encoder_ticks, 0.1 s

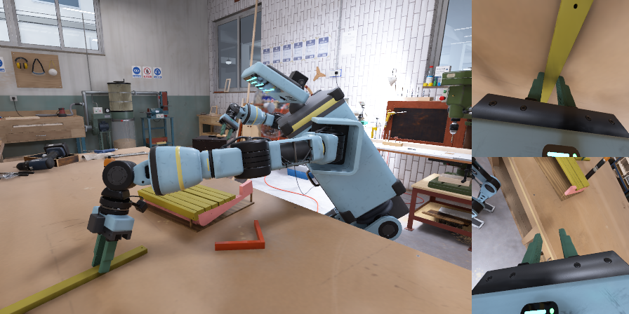R joints 121 77 -71 99 -45 76 -109, 505 -319 948, 12 78 -61, 69 37 62, 34. L joints 128 48 -103 38 -94 70 -133, 664 631 781, 19 28 -94, -82 57 0, 26. Torso joints 260. Base. Camera 302 1145 1153, 10 -97 -22, -100 -10 0
3427,2919,1241,3179,1541,2908,803,34,3509,2600,875,2475,973,2849,533,26,260,0,0,2048

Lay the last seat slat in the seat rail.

3426,2920,1241,3179,1542,2908,803,34,3527,2604,874,2490,966,2866,547,0,260,0,0,2048
